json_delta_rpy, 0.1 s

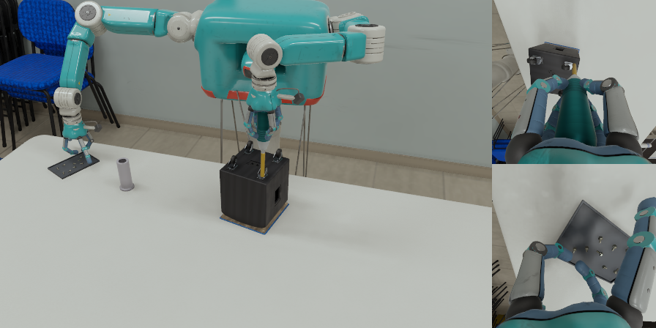R 268 -621 785, 0 -1 -100, 75 -67 1, 11, tips 0 -12 111, 96 0 108, 0 12 111, -96 0 109. L 520 84 1081, 0 0 -100, 78 62 0, 27, tips 0 20 122, 20 0 122, 0 -20 123, -21 0 122. Base. Camera 1589 264 1693, -82 -17 -55, -20 98 -1

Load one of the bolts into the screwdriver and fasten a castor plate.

{"right": {"grip": 0.08}, "left": {"position": {"x": 0.0, "y": 0.4, "z": -0.5}, "grip": 0.09}}
